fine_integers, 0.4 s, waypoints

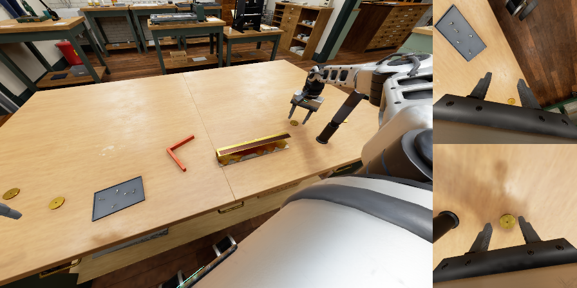R 369 -664 37, 0 0 -100, 95 30 0, 57. L 385 290 156, 0 0 -100, -57 82 0, 56. Base. Head -32 48. Camera 107 -42 469, 57 -36 -74, -53 -85 0
36925,-66395,3717,-18578,-25306,50,5664,38528,28985,15610,9386,-29940,-56,5564,0,0,0,-5597,8377

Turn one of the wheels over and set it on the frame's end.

37264,-66607,3317,-18584,-25302,42,5664,38528,28979,15604,9332,-30013,5,5564,-61,0,0,-5592,8376
